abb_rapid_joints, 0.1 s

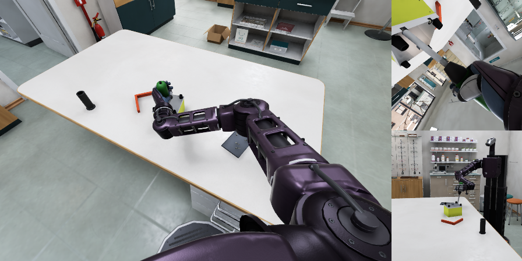R joints 66 22 -97 88 -26 -80 15, 640 -84 989, 71 -71 3, 71 71 -1, 0, tips 12 37 100, 18 38 103, 5 28 99, -10 38 102, -24 41 90. Torso joints 696. Base. Head -18 54. Camera 121 -25 1408, 56 -18 -81, -31 -95 0
MoveAbsJ [65.9,22.0,-96.9,88.2,-26.4,-79.6,14.7], vmax, fine, tool0;
g_MoveTo 0.0;
Set_thumb [12.4,36.9,99.7];
Set_index [17.6,38.1,103.5];
Set_middle [4.9,28.1,99.2];
Set_ring [-10.1,38.2,102.2];
Set_little [-24.2,40.5,90.5];
Set_torso [696.1];
Set_base [0.0,0.0,0.0];
Set_head [-18.1,53.9];

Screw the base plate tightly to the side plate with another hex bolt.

MoveAbsJ [63.8,24.5,-93.0,89.5,-27.1,-76.8,16.7], vmax, fine, tool0;
Set_thumb [18.4,61.4,86.7];
Set_index [13.7,9.7,82.2];
Set_middle [5.4,25.8,97.5];
Set_ring [-10.1,38.8,102.2];
Set_little [-25.5,38.3,90.0];
Set_base [-0.1,0.0,0.0];
